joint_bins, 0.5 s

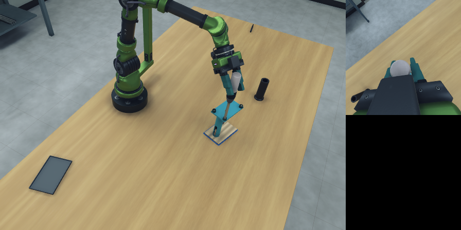R joints 16 4 26 100 -49 55 42, 476 -12 1069, 57 -30 -76, -50 -87 -2, 37. Camera 613 -773 1724, -30 61 -74, 87 48 4

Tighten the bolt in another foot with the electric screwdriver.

129 125 128 118 133 139 114 74
